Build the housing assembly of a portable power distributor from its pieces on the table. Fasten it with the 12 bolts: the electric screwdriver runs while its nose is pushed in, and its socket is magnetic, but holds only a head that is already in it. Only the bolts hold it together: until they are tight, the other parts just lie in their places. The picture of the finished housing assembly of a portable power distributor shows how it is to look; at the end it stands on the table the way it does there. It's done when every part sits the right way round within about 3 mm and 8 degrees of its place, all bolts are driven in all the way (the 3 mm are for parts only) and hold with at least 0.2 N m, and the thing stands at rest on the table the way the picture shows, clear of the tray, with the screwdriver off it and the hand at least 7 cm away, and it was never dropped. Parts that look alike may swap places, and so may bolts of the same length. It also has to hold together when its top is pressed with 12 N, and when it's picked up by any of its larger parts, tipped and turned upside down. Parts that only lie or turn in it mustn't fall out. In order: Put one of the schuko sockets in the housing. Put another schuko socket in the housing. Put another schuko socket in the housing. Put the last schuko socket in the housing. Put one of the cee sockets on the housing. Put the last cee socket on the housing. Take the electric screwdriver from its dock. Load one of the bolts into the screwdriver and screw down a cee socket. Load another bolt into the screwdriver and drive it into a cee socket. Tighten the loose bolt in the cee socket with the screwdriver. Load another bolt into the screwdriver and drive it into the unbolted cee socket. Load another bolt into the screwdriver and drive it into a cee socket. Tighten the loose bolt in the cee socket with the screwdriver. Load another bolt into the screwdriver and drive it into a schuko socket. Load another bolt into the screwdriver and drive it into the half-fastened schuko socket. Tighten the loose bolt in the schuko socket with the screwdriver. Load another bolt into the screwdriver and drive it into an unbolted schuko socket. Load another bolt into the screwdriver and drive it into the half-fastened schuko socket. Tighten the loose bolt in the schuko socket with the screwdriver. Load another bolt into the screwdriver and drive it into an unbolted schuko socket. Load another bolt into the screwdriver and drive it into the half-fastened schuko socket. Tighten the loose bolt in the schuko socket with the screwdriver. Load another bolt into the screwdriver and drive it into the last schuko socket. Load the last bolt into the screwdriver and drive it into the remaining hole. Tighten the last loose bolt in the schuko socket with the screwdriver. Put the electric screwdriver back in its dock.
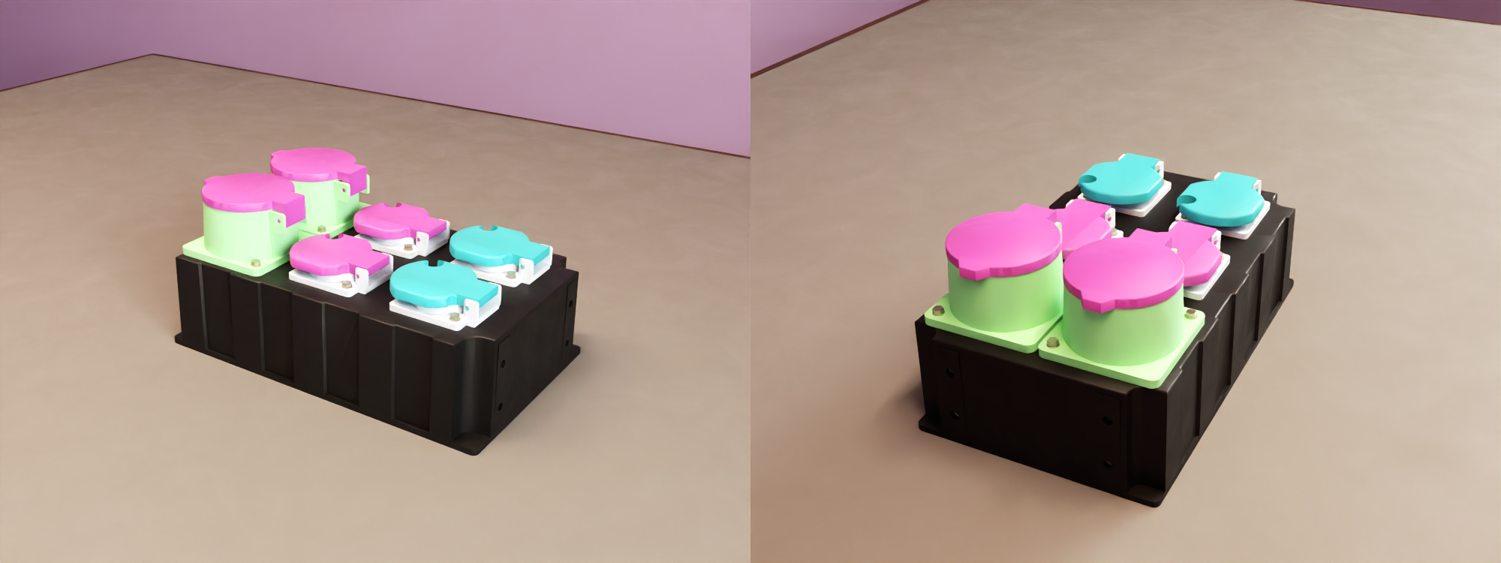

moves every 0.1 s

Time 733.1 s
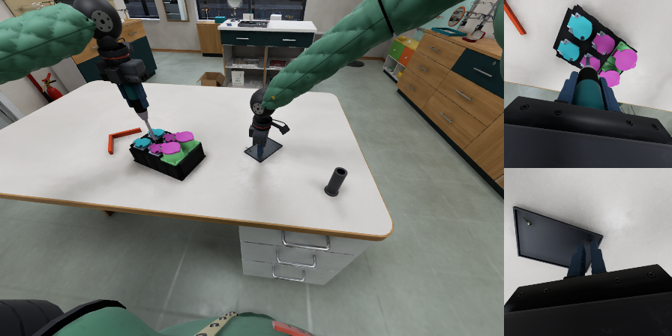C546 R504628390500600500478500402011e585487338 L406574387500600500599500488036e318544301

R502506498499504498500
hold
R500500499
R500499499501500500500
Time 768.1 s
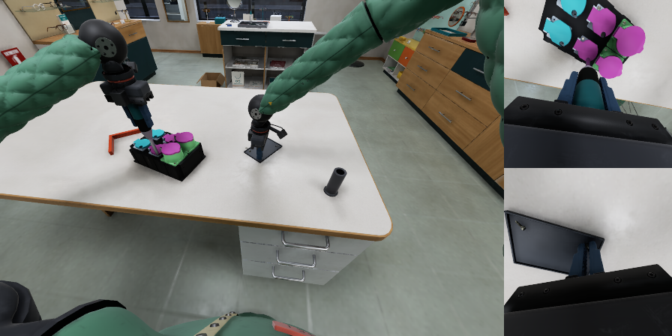C545 R504632391501600500476500403007e581489340 L410583375499600501599501488036e318572302

hold
hold
R502499501
R503498503
R504498504
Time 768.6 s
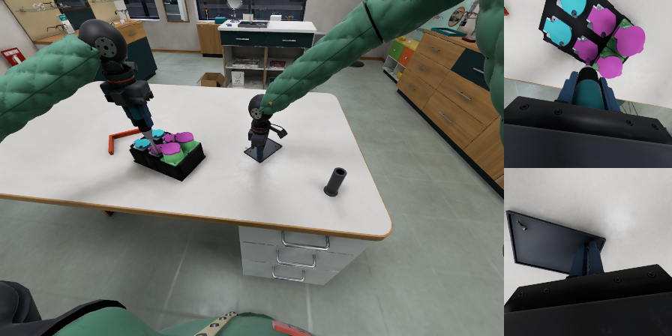C545 R504632392501600500476500403006e582490340 L410583375499600501599501488036e318572302

R503499504500500500505
R502499503
hold
hold
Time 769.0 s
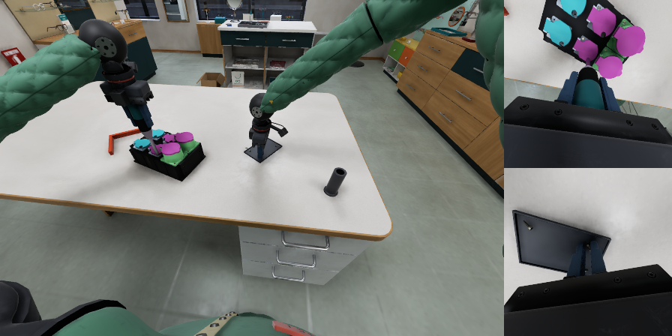C545 R505632393501600500476500403011e582490341 L410583374499600501599501488036e318572302

hold
R499499499
R497499500
R496499500
R496499500
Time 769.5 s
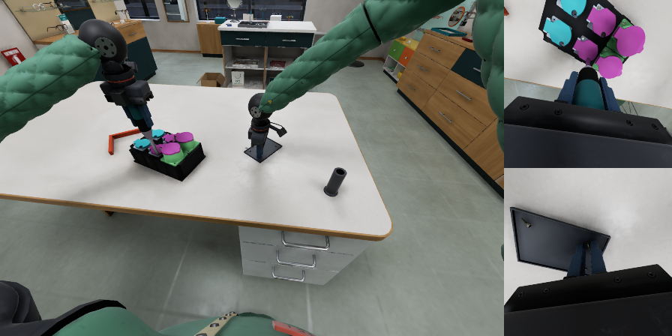C545 R504632393501600500476500403011e581491341 L410583375499600501599501488036e318572302

R497499500
R499500500
hold
R501500499
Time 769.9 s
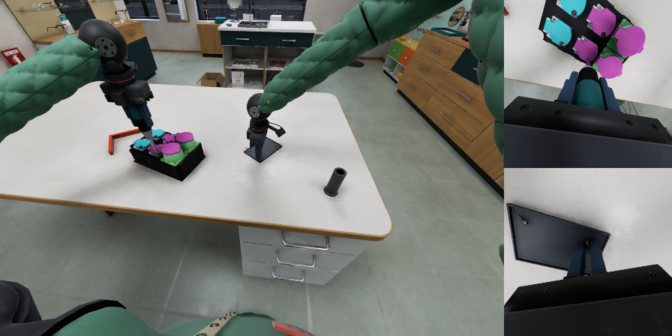C545 R503632394501600500476500403011e581491341 L410583375499600501599501488036e318572302

hold
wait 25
R501500499500500500496
hold
hold
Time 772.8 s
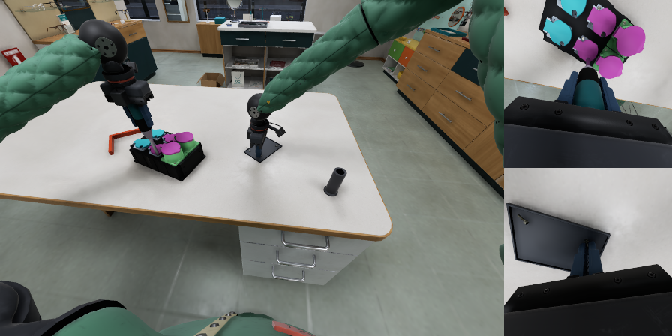C545 R503632394501600500476500403004e581491341 L410583375499600501599501488036e318572302

R501500499500500500497
hold
hold
R501498499 L501501499
R500491499501497502500 L502489499e500491504
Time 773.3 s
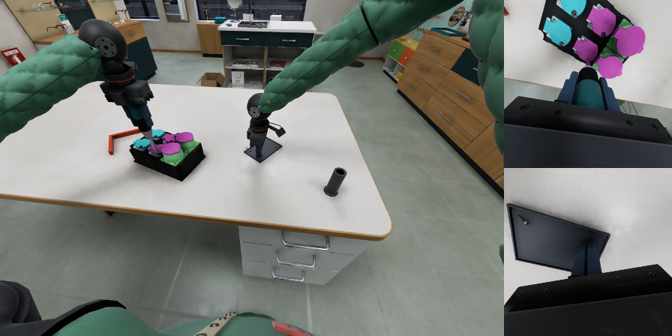C545 R503632393501600500476500403002e581491341 L410582375499600500599501488036e319572302

R499482500502492503504 L503475500e501479507
R499477500503485506500 L510465502e505475514
R498476500504480509500 L518463506e511476522
R499481500506476511500 L529470512e518480532
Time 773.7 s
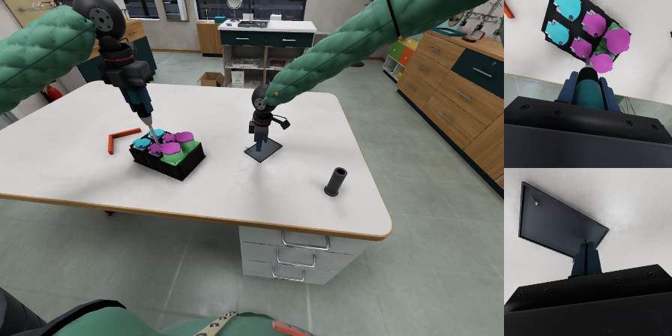C545 R502623394490599504500504400002e591491338 L416570377499600500599501488036e321563307

R497482502508473511500 L537476519e523475537
R496486502509472511500e537527499 L541482521e525472537
R495483503510473511500 L542483522e526465534
R496485500511473511500 L544485520e528463532
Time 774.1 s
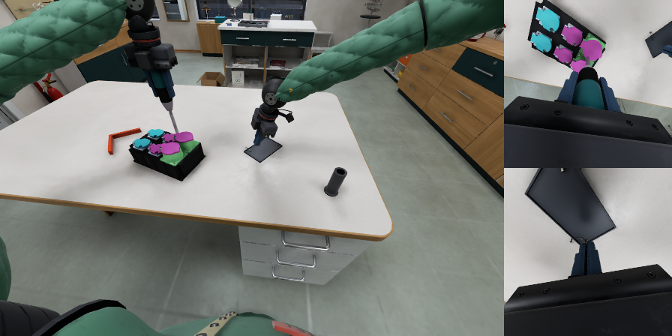C546 R500617395472596509538520410002e607497335 L433563386499600500599501488036e330549321

R496481501513473511500 L546482521e532465533
R497483501515474510500 L545484521
R497482501516475510500e530529497 L544485521e536480534
R496483501517475509500 L545486522e538475532
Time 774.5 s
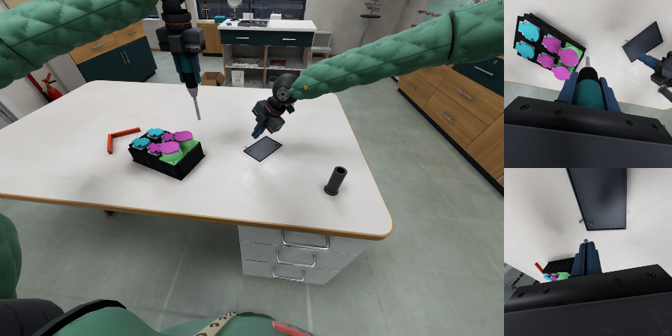C546 R498609396454588515564544437002e622506331 L451557395499600500599501488036e344536335

R497483501518476509500 L544484521
R496482501519476509500 L545485521
R497482501520478508500 L543485521e543491529
R497482501522478508500 L541486520
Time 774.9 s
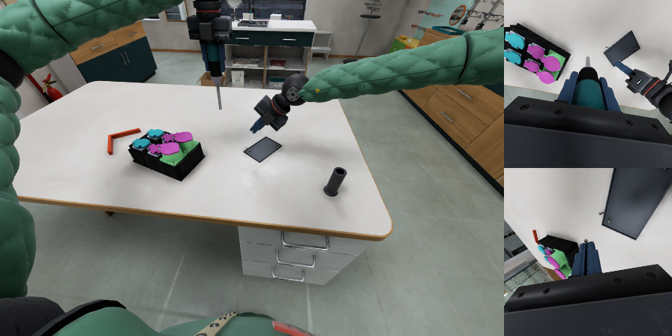C546 R496602397439577520573564476002e633517328 L469551405499600500599501488036e360528346

R497482501523479508500 L537488517e538485520
R497482502523480508500 L529492512e529481513
R496483502524481507500 L519496508
R495486504526482507500 L510500504
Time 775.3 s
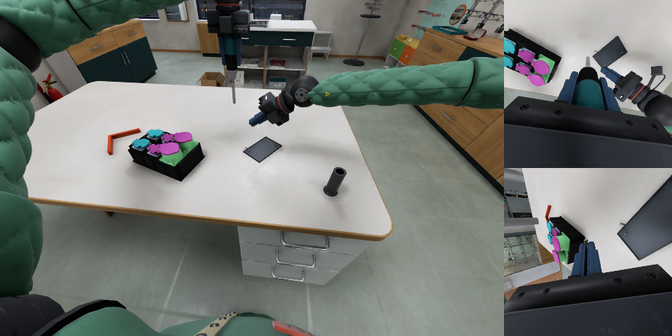C546 R494595398425562524566572522002e642532325 L480550410499600500599501488036e371522352

R492491507526484507500 L504502501
R491494511527485506500
R491495512527486506500
R491495512528487506500
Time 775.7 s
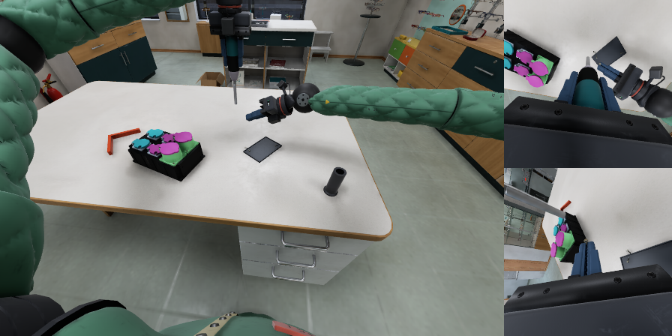C546 R491593403415545527551560562002e646551324 L481551411499600500599501488036e372522352

R492494511529488506500
R491492510529490506500
R491491510529491506500
R489492508530492505500 L500498499
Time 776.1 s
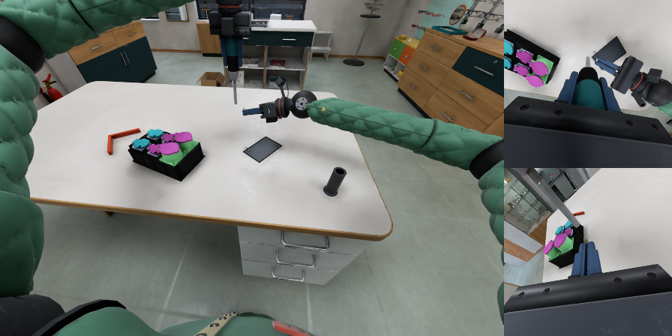C546 R487590407408529528537535586002e644575323 L481551411499600500599501488036e372522352

R487494506529494505500
R485496504524496505500
R485498503518497504500
R488498502511499502500
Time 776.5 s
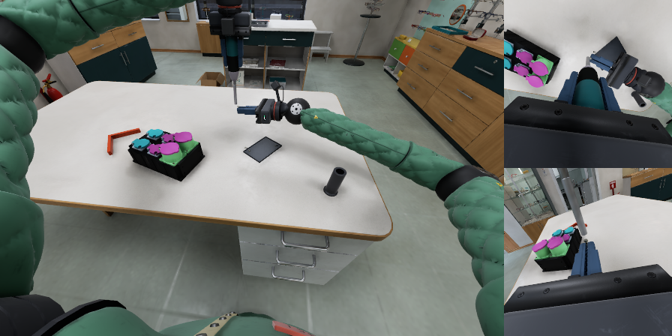C546 R481589410405512529529502596002e637597322 L481551411499600500599501488036e372522352

R491499501505500501500
R495498500502500501500
R498498499
hold
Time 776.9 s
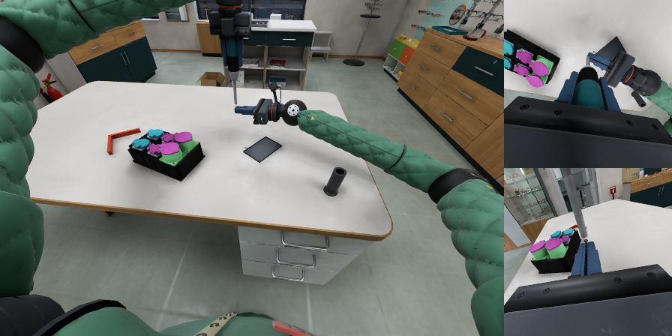C546 R480589411405510529529500596002e634600323 L481551411499600500599501488036e372522352

hold
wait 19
L500499498e504501502
L500501498
L500502499
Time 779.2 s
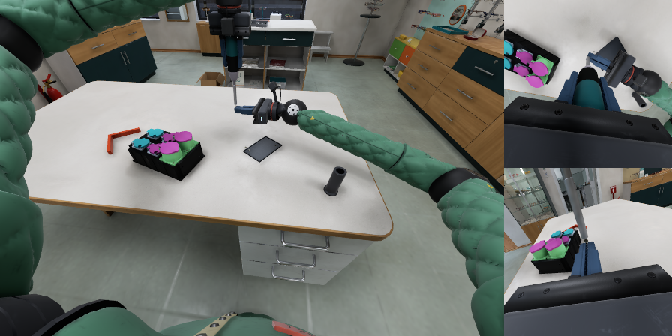C546 R479589411405510529529500596002e634600323 L480551410500600500599501488036e371521352

L500502499
L500502499
L501502498
L501502498
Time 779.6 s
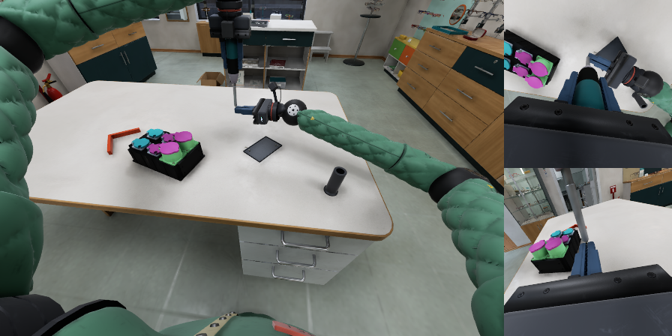C546 R480589411405511529529500596002e635600323 L480553411499600500599501488036e371522352

L501503498
L501503499
L501503499
hold
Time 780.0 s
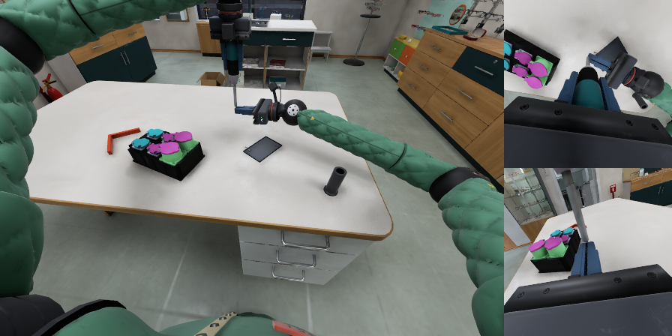C546 R480589411405511529529500596002e635599323 L480554411499600500599501488036e371523352

L501502498
hold
hold
L500498499
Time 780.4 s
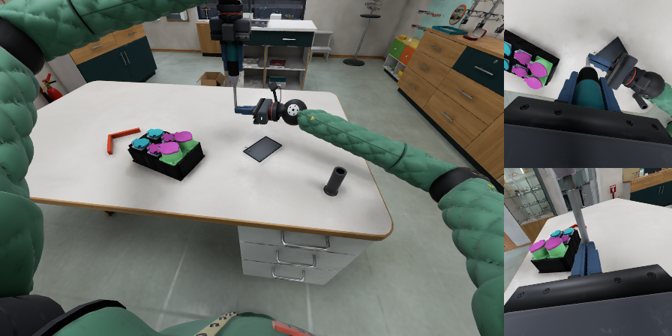C546 R480589411405511529529500596002e635599323 L480554410499600501599501488036e371523352

L500497499
L501497499
hold
hold
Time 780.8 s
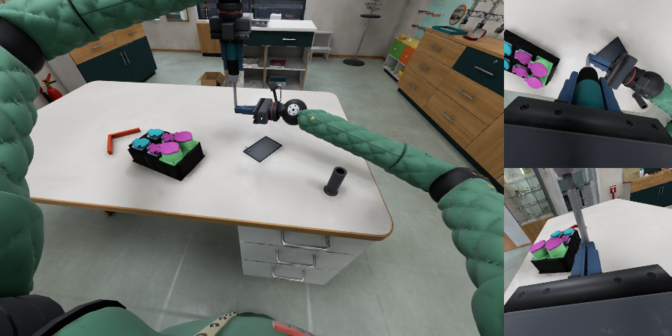C546 R480589411405510529529500596002e635600323 L481553411499600500599501488036e371523352

hold
hold
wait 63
R500498498500500500514
R500498498500500500509
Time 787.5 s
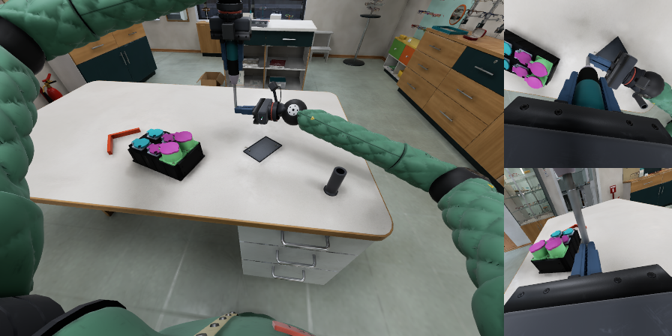C546 R480589411405511529529500596004e635599323 L480554411499600500599501488036e371523352

hold
hold
R501499499 L500497498
R508500497500500497500 L491496498
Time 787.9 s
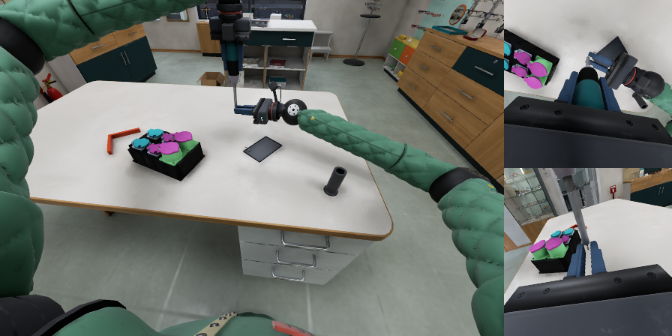C546 R480589411405511529529500596011e635600323 L480554410500600500599500488036e371523352

R517503495500500493500 L479494498
R523507494500499486500 L466496496e480505489
R525515494500498479500e516457502 L457501493
R525520496500497473500 L451506492
